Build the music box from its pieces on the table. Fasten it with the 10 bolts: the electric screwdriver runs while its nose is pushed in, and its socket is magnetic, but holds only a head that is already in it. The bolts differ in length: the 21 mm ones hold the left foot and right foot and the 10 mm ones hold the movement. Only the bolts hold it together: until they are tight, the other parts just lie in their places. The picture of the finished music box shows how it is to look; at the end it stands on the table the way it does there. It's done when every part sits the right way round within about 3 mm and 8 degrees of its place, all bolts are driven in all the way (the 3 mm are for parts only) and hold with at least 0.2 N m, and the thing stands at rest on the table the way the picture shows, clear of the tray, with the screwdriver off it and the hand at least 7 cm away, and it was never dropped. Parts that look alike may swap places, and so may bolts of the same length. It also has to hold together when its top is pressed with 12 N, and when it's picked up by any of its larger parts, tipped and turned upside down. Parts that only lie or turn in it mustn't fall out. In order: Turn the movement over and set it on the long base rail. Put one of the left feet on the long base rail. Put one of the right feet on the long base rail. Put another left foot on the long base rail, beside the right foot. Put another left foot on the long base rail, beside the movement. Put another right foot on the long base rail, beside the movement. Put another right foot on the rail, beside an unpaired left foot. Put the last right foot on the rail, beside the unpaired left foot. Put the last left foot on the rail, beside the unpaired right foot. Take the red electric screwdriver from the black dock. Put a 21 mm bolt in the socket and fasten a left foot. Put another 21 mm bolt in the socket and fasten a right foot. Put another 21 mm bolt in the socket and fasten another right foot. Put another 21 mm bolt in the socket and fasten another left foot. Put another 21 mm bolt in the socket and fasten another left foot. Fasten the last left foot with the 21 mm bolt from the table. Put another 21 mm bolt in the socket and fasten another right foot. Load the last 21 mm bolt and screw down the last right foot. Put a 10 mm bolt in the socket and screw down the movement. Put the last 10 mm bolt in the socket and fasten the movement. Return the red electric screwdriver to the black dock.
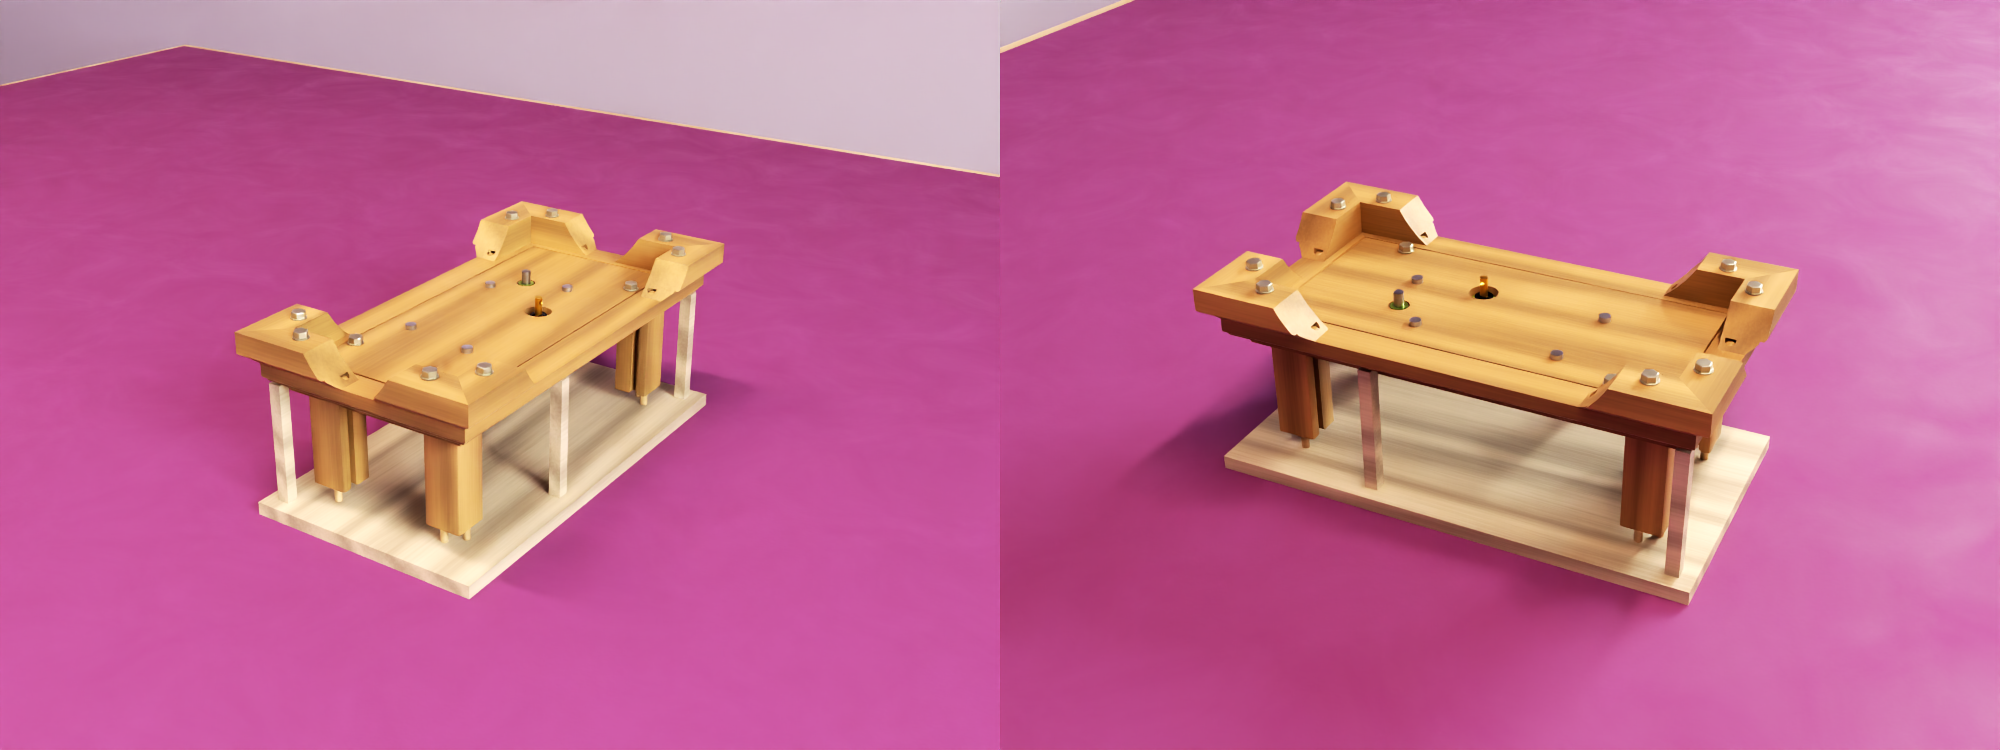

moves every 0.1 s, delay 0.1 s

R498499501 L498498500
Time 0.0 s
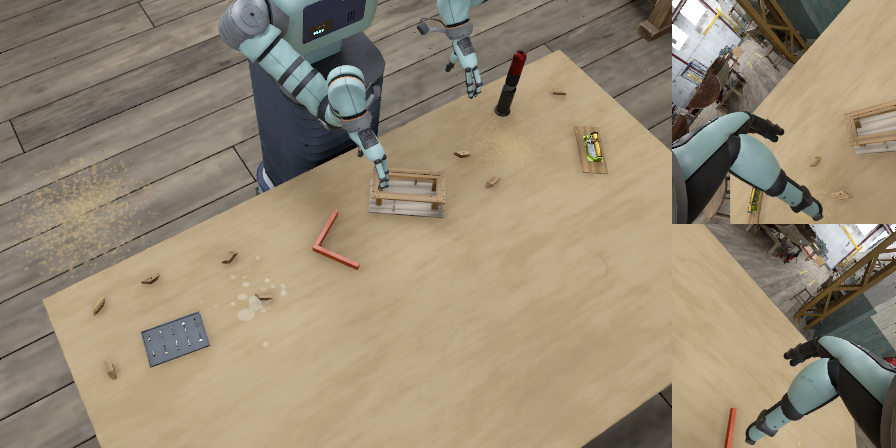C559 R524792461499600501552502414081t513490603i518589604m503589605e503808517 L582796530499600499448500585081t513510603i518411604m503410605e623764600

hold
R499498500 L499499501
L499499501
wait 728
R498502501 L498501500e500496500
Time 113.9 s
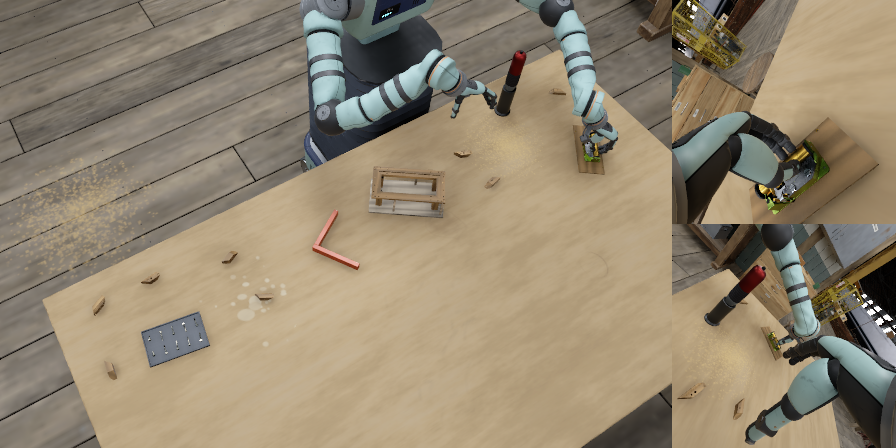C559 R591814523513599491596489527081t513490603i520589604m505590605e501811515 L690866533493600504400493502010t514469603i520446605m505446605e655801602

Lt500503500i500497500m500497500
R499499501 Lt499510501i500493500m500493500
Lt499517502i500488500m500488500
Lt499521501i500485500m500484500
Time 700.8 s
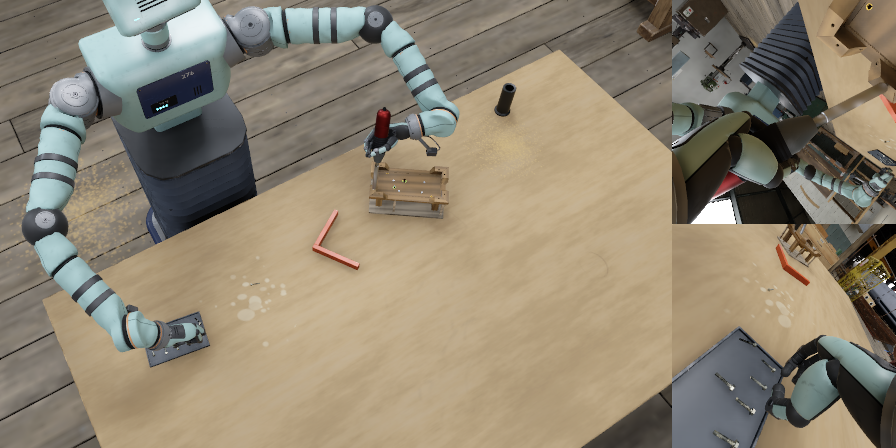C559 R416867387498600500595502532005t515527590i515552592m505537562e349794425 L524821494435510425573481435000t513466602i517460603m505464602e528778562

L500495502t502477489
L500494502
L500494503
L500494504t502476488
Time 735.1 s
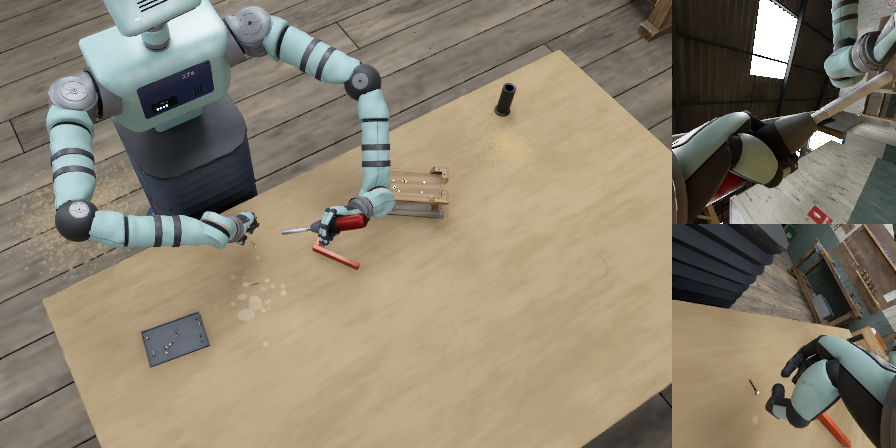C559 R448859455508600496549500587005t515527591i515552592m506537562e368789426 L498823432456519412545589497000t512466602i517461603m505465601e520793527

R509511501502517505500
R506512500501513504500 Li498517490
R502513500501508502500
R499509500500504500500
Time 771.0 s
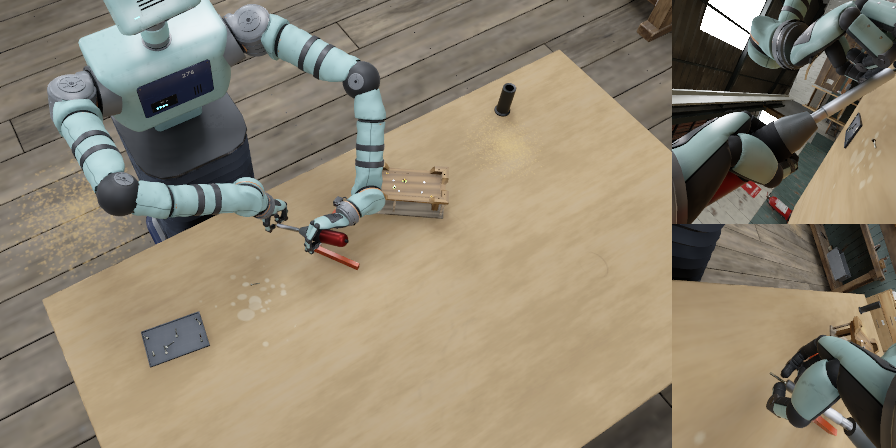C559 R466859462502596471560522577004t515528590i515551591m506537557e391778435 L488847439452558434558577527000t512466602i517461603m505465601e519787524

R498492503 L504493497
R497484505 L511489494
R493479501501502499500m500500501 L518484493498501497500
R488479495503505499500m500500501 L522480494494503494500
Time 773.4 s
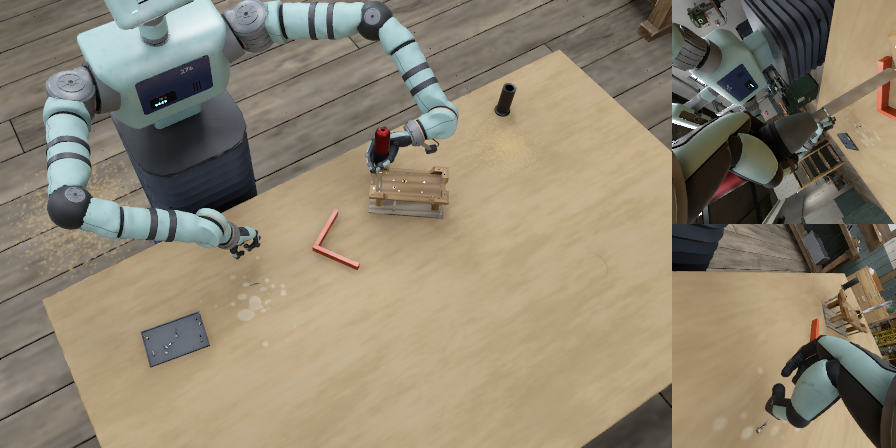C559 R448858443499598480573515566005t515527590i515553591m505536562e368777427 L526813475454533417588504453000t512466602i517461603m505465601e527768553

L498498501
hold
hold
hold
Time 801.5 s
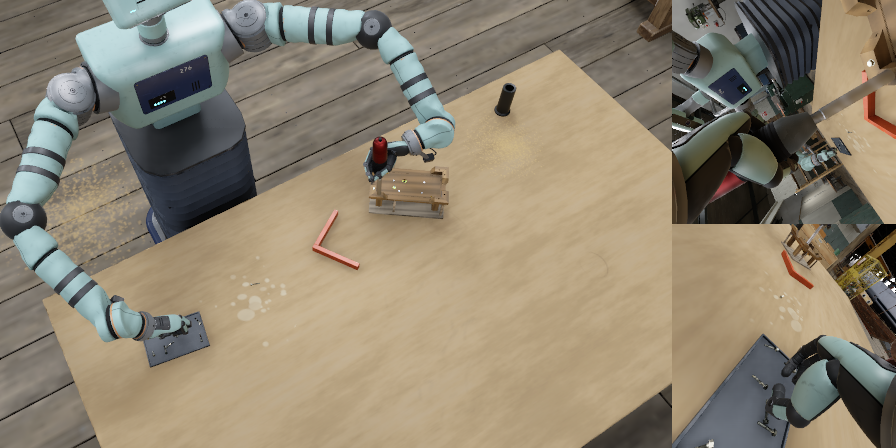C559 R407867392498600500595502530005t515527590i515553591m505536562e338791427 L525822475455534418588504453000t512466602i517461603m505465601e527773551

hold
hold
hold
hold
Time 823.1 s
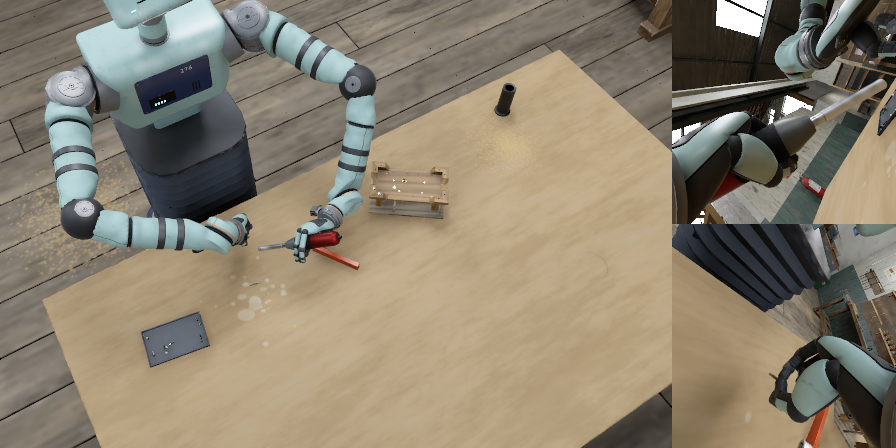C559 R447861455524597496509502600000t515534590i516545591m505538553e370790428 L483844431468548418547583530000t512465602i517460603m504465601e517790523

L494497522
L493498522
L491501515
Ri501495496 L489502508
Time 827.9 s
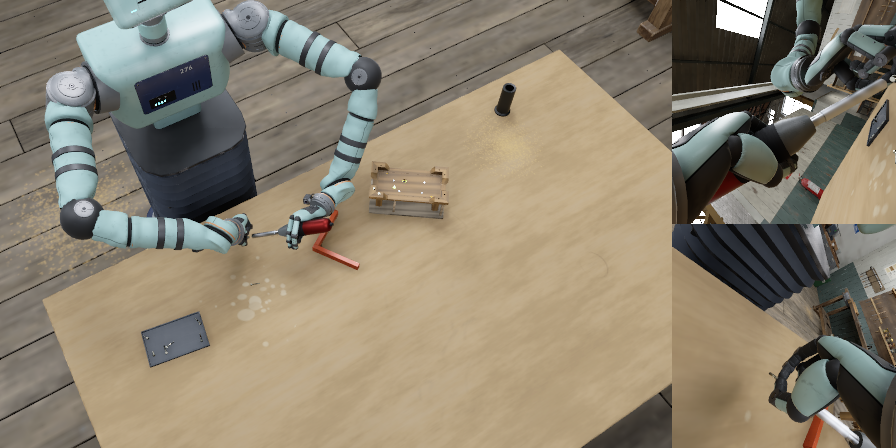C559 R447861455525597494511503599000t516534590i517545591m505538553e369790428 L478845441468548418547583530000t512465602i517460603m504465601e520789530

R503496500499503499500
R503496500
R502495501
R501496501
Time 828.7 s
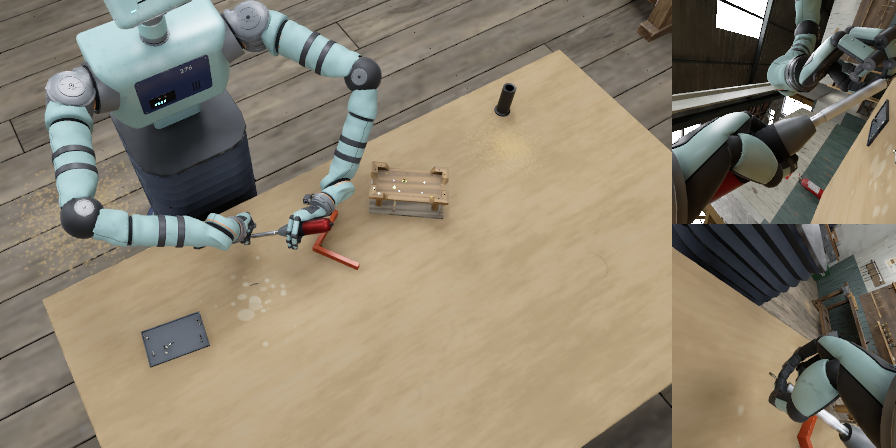C559 R450859454526596492514504599000t516534590i517545591m505538553e370789428 L478845441468548418547583530000t512465602i517460603m504465601e520789529

R501498501
hold
R499498501
Lt504480491
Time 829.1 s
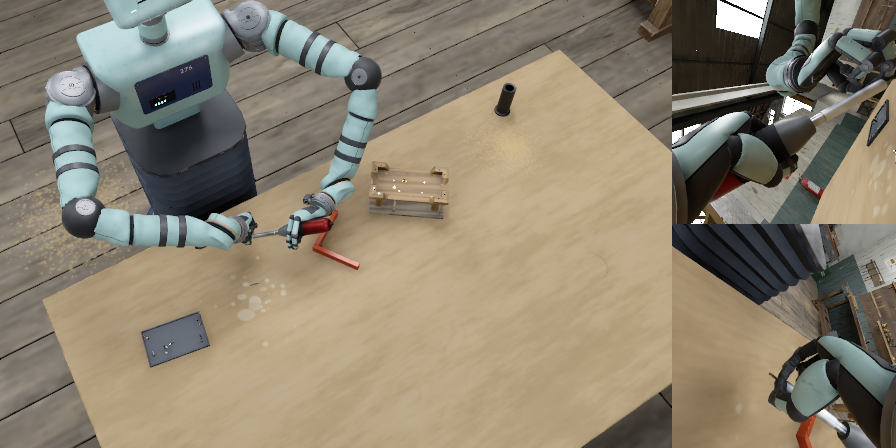C559 R450859454526596492514504599000t516534590i517545590m505538553e371789428 L478845441468548418547583530000t512465602i517460603m504465601e520789530

hold
hold
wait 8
Ri500495498
hold
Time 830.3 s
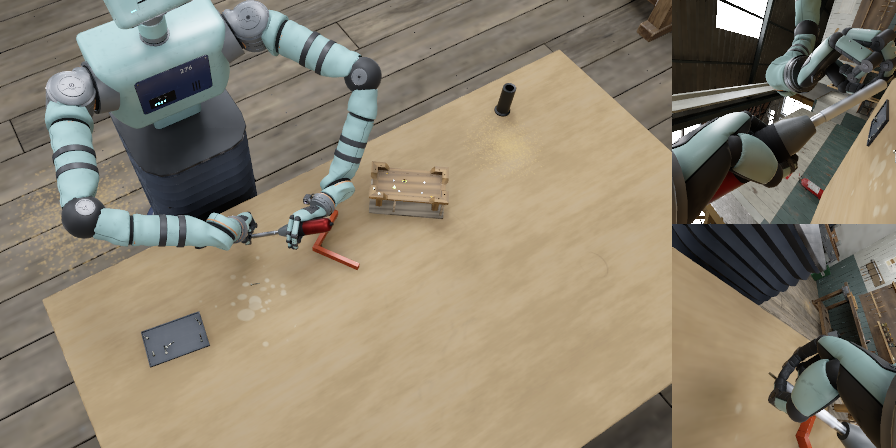C559 R450859454526596492514504599000t516534590i517545590m505538553e371789428 L478845441468548418547583530000t512465602i517460603m504465601e520789529

hold
Ri501496497
Rt500505497
hold
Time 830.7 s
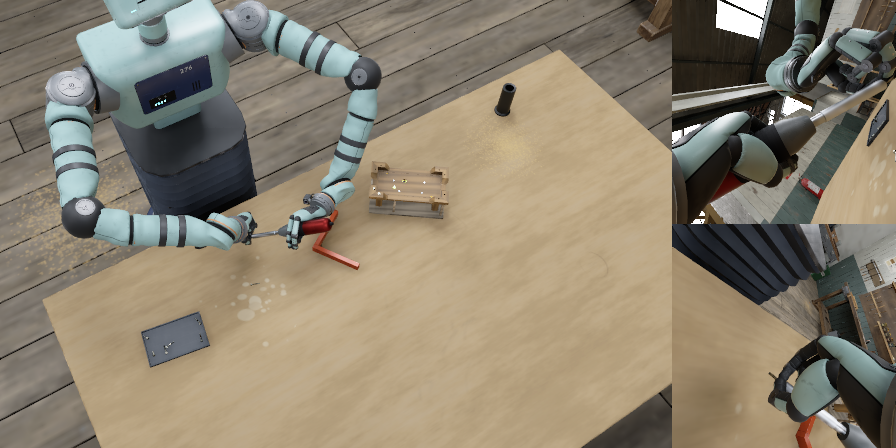C559 R450859454526596492514504599000t516534590i516544591m505538553e371789428 L478845441468548418547583530000t512465602i517460603m504465601e520789529

hold
hold
hold
hold
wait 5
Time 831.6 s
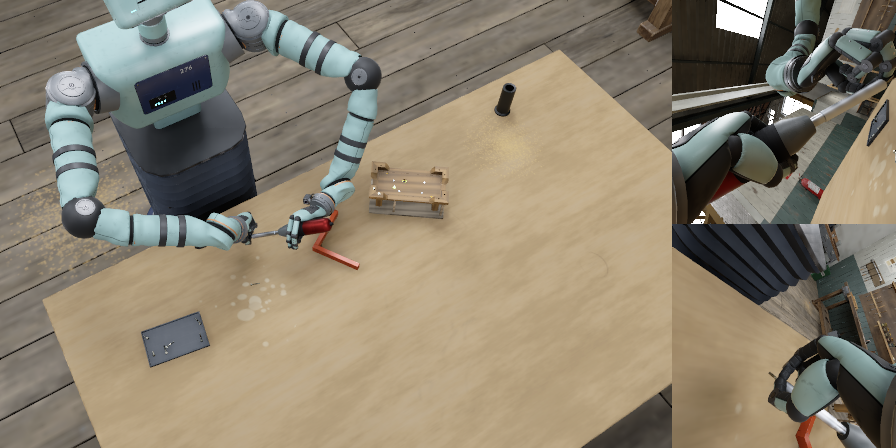C559 R450859454526596492514504599000t516534590i516545590m505538553e371789428 L478845441468548418547583530000t512465602i517460603m504465601e520789530

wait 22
Ri500496498 Li498522485
hold
hold
Li498522486
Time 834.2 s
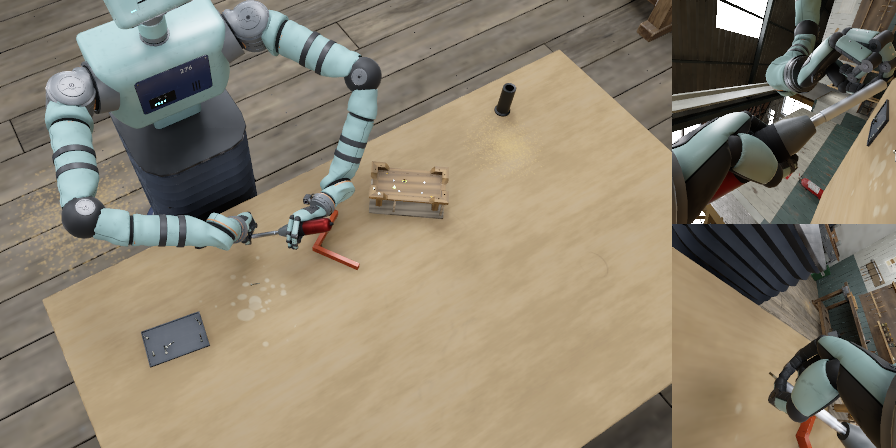C559 R450859454526596492514504599000t516534590i516545590m505538553e371789428 L478845441468548418547583530000t512465602i517461603m504465601e520789530

hold
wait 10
Rt499505497
hold
hold
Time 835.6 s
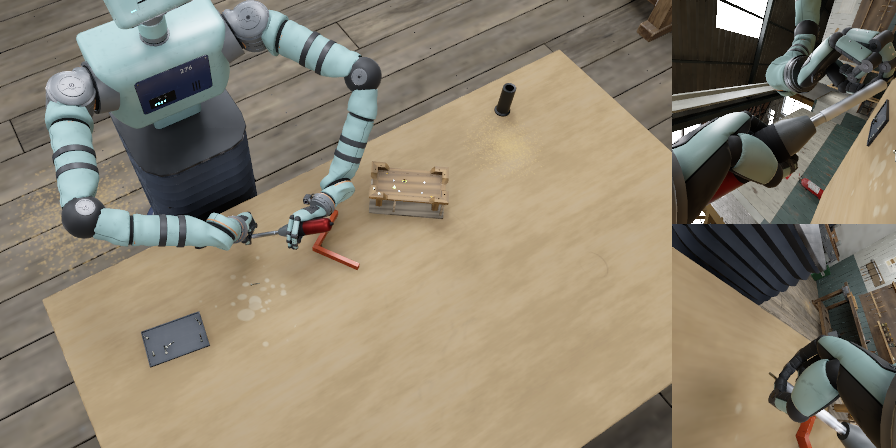C559 R450859454526596492514504599000t516534590i516545591m505538553e371789428 L478845441468548418547583530000t512465602i517461603m504465601e520789530

hold
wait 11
R499500501
Rt500502499i500498499
Rt500499500i500501500
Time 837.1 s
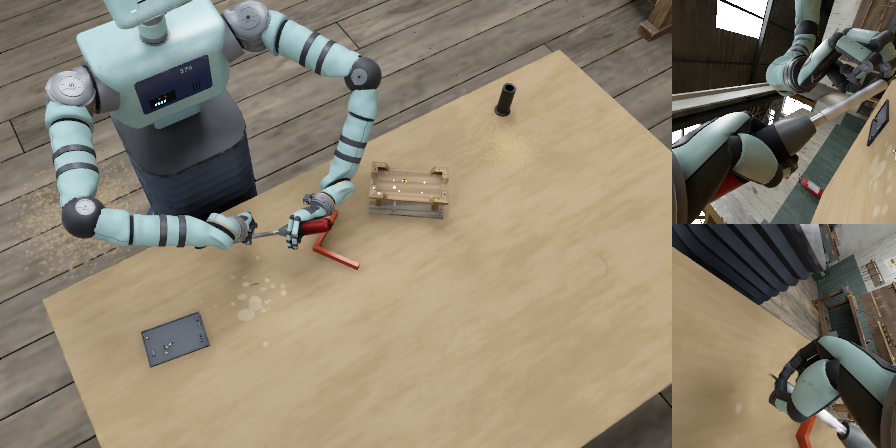C559 R450859454526596492514504599000t515534590i516545591m505538553e371789428 L478845441468548418547583530000t512466602i517461603m504465601e520789529

hold
Rt500498500i500502500
Rt500497500i500503500
Rt500495500i499504500
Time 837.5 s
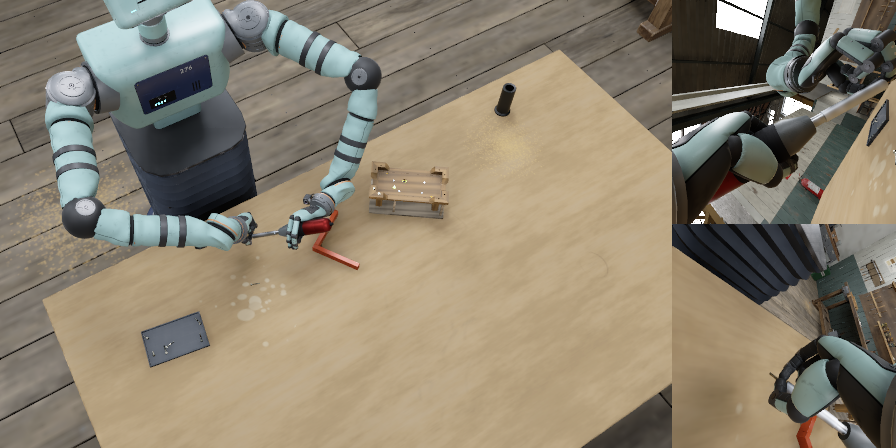C559 R450859454526596492514504599000t515533590i516546591m505538553e371789428 L478845441468548418547583530000t512466602i517461603m504465601e520789530

Rt500495500i499505500m500499504
Ri499504501m500500505
Rm500500505
Rm500500503
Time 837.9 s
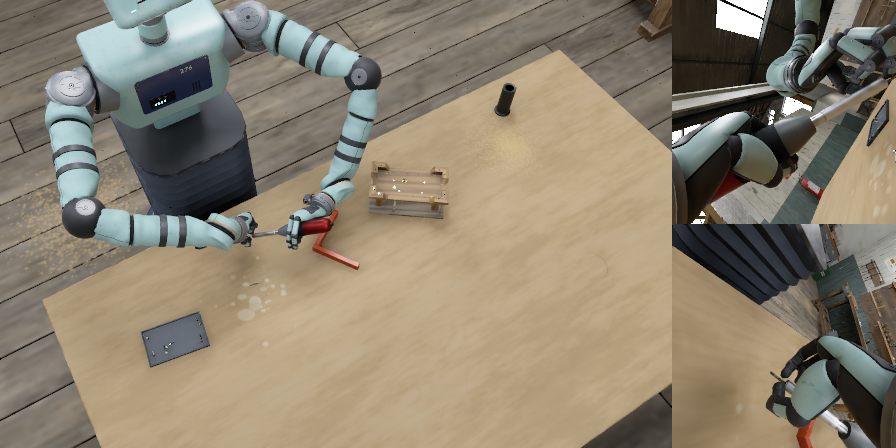C559 R450859454526596492514504599004t515528590i515551591m505537556e371789428 L478845441468548418547583530000t512466602i517461603m504465601e520789530

R497492501t499499500m500500502 L505495501
R495485501m500500502 L512490500
R495483502499497500500m500500502 L518486501499502498500
R495486502500492500500 L523482502497505495500e501486500
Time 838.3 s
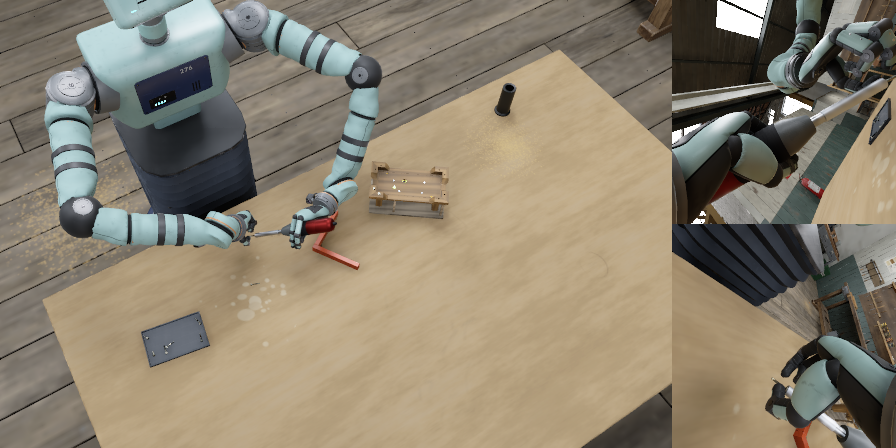C559 R450856454526596492514504599006t515527590i515552592m505537559e370788428 L481844441468548418547583530000t512466602i517461603m504465601e521788530

R497491501500488500500m500500501 L525480508495508491500
R498496500500485500500m500500501 L525478516493510489500
R499499501500483500500 L525477522492511488500
R499500500500483500500 L523476525492512488500
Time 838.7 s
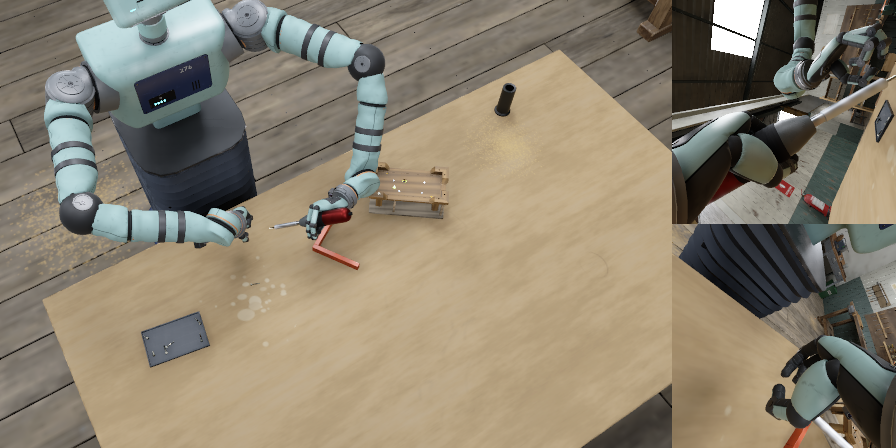C559 R449853455527596497497504600006t514527590i515552592m505537561e372785428 L491836444464545418559579518000t512466602i517461603m504465601e522781534

R499500500500484500500m500499501 L521476528492512488500e504483512
R499500500500487500500 L519476530492512488500
R498499501499492500500 L518476530492512488500
L518476530492512488500
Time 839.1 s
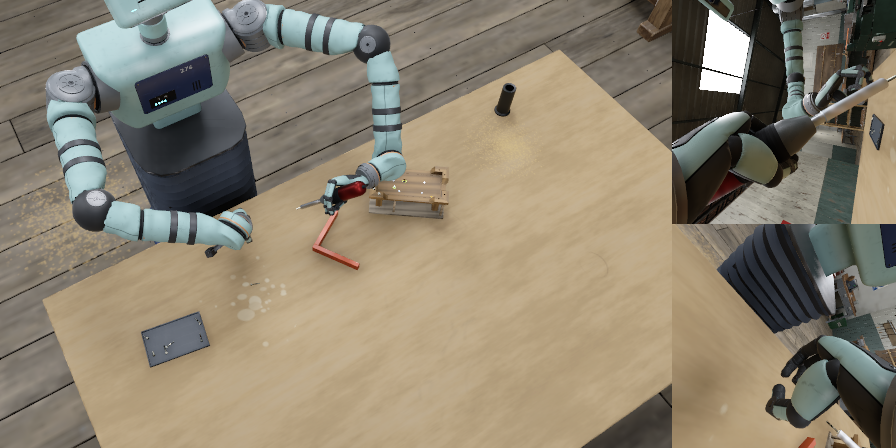C559 R449853454527596503474504596005t514527590i515552592m505536562e378785430 L501826456458541419573568496000t512466602i517461603m504465601e525773542

L517477530492513488500
L517477531493513488500
L516478531493512488500
L515480532492512488500
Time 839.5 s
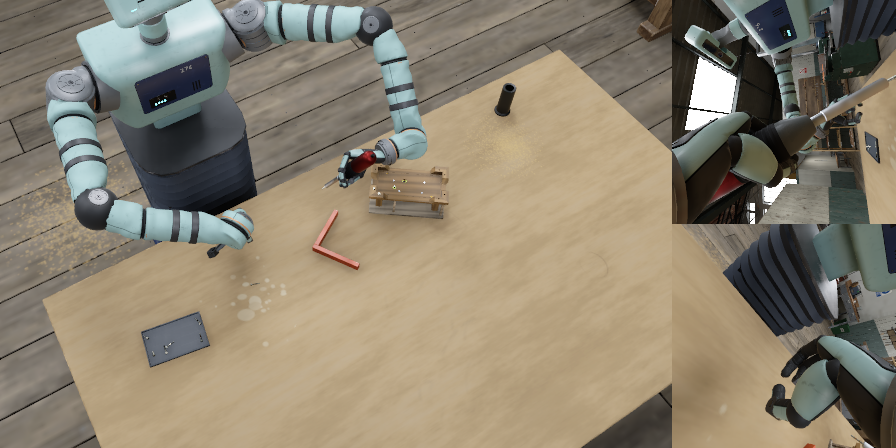C559 R449853455527596503471505596005t514527590i515552592m505536562e378785430 L510817470451540422582552475000t512466602i517461603m504465601e526767550

L514481532492513488500e499492510
Re503500500 L514483531492513488500
L512486529492512488500e499495507
L511492527492512488500
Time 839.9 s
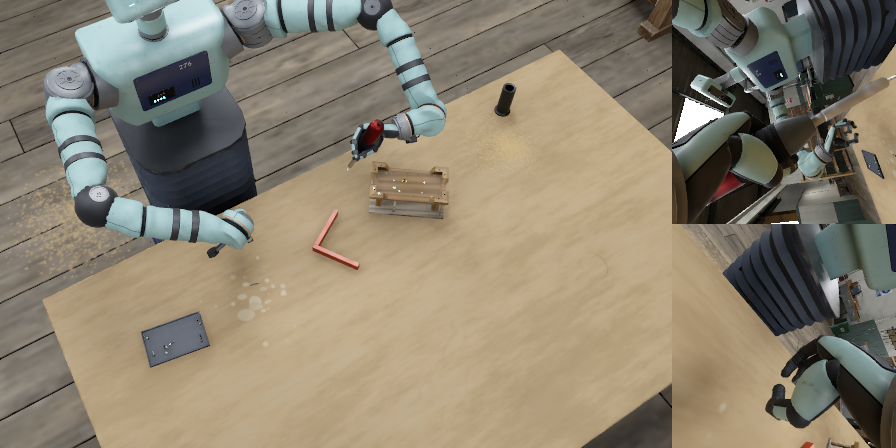C559 R449853455527596503471505596005t514527590i515552592m505536562e379783431 L517809484445539427583532455000t512465602i517461603m504465601e526763559

R500496498 L510492523492513488500
L507500522492513488500
L505506517493511489500
L502511510494509491500
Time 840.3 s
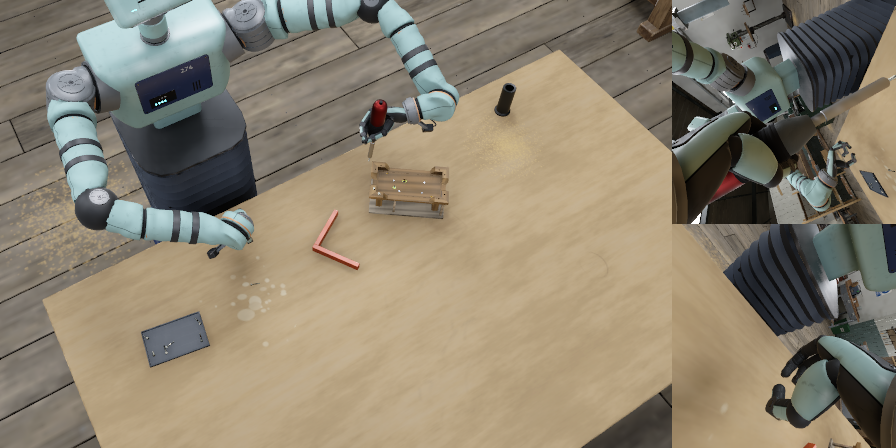C559 R449853454527596503471505596005t514527590i515552592m505536562e379784430 L522808495439541432577511438000t512465602i517461603m504465601e526762562

L500513504496506494500
L499513501
L498508501
hold
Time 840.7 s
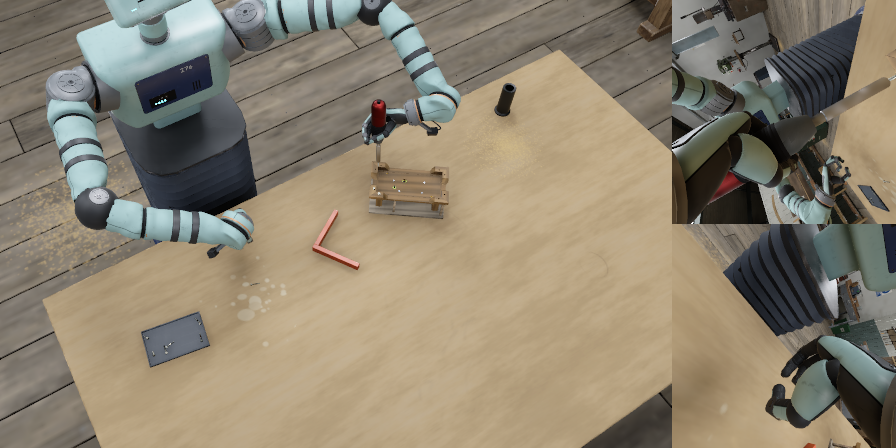C559 R449853455527596503471505596005t514527590i515552592m505536562e379784430 L523815498437542435572500431000t512465602i517461603m504465601e526764561

Li498522485
hold
hold
hold
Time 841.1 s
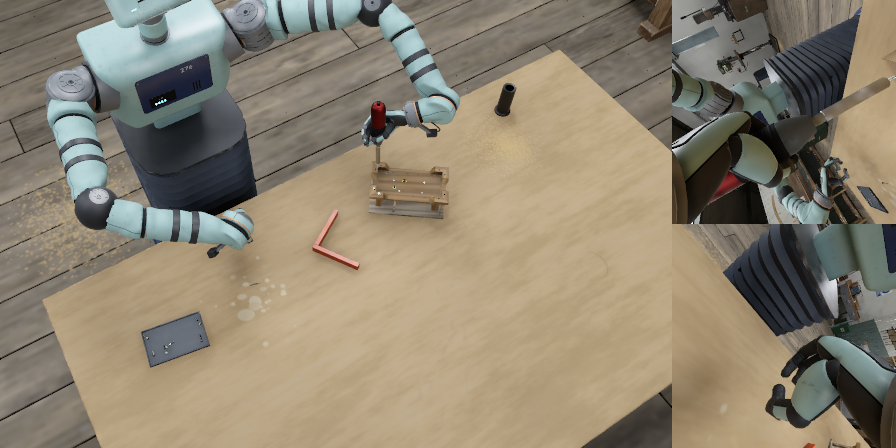C559 R449853455527596503471505596005t514527590i515552592m505536562e378784430 L523815498437542435572500431000t512465602i517461603m504465601e526764561

hold
hold
hold
hold
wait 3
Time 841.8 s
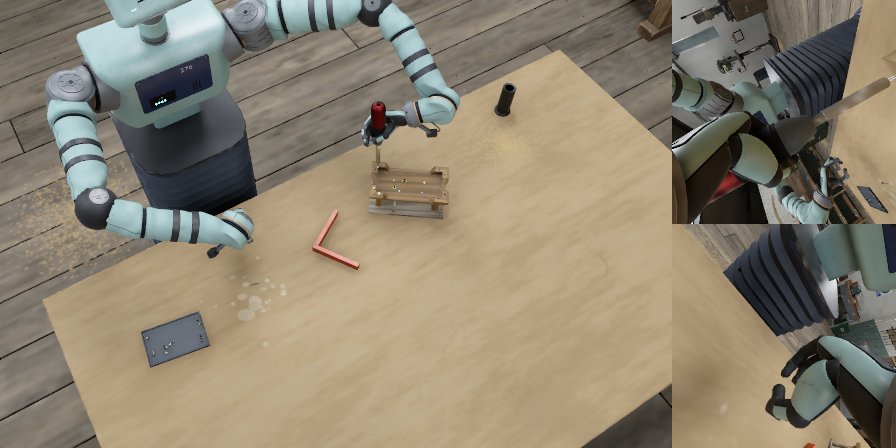C559 R449853455527596503471505596005t514527590i515552592m505536562e379784430 L523815498437542435572500431000t512465602i517461603m504465601e526764561

hold
hold
hold
hold
hold
hold
Lt505479491
hold
hold
Li498521486
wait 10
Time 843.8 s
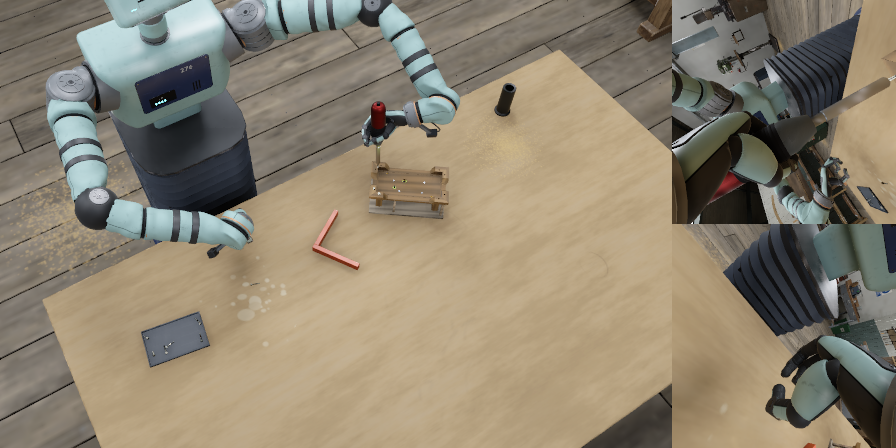C559 R449853455527596503471505596005t514527590i515552592m505536562e379784430 L523815498437542435572500431000t512466602i517461603m504465601e526764561

Lt505478490
hold
hold
hold
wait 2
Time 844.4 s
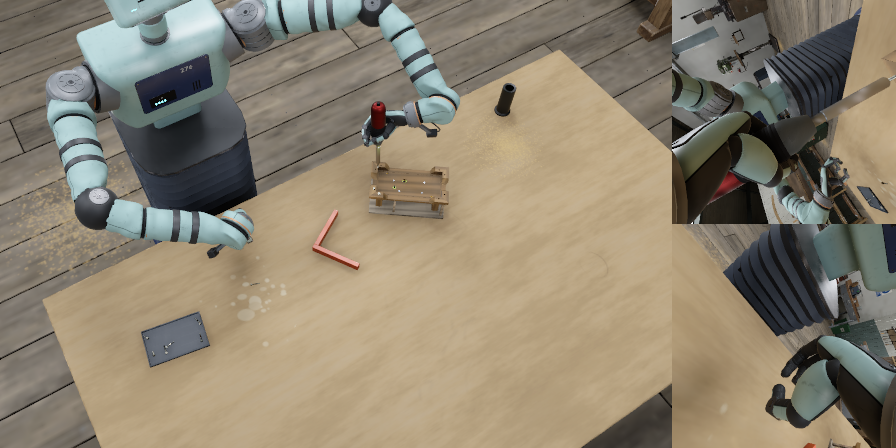C559 R449853455527596503471505596005t514527590i515552592m505536562e379784430 L523815498437542435572500431000t512466602i517461603m504465601e526764561

hold
L498498500500500500500
L498498500500500501500
L498498500501500502500
L498498499501500502500
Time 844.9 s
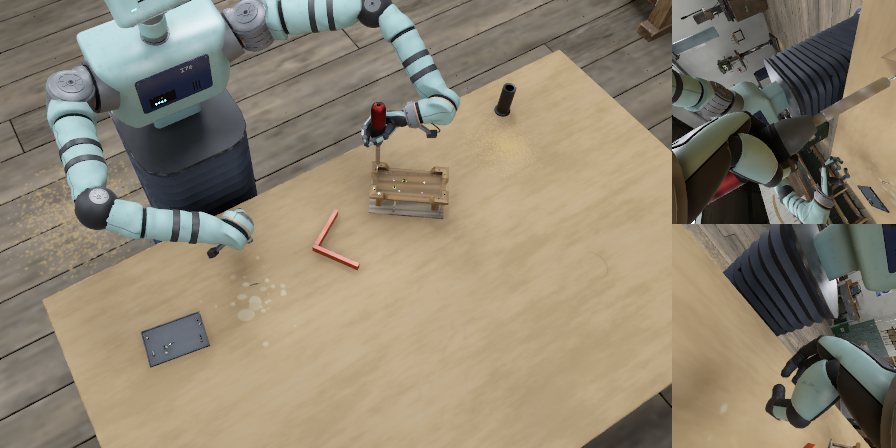C559 R449853455527596503471505596005t514527590i515552592m505536562e379784430 L523816498436541435572501431000t512466602i517461603m504465601e526765561

L498498499500500501500
hold
L498497501500500500500
hold
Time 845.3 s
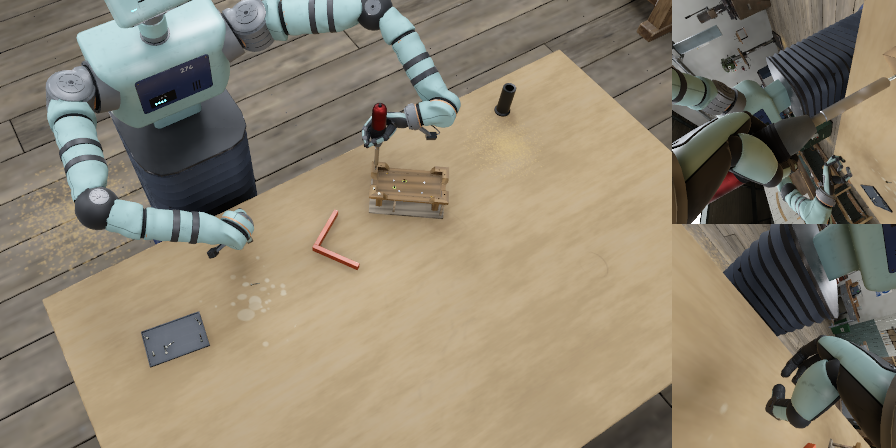C559 R449853455527596503471505596005t514527590i515552592m505536562e379784430 L523816497435539435572503431000t512466602i517461603m504465601e527765560

hold
hold
hold
hold
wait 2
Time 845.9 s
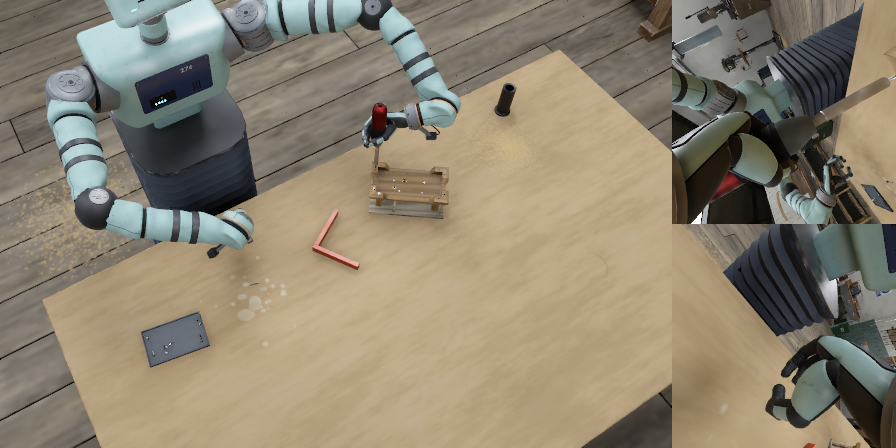C559 R449853455527596503471505596005t514527590i515552592m505536562e379784430 L523816497435539435572503430000t512466602i517461603m504465601e527766560

hold
hold
hold
hold
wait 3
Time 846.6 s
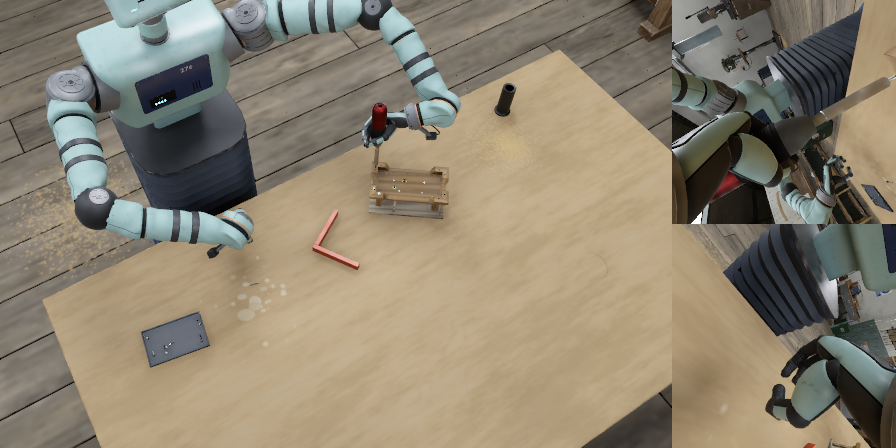C559 R449853455527596503471505596005t514527590i515552592m505536562e379784430 L523816497435539435572503430000t512466602i517461603m504465601e527766560

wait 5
Li498521487
hold
hold
hold
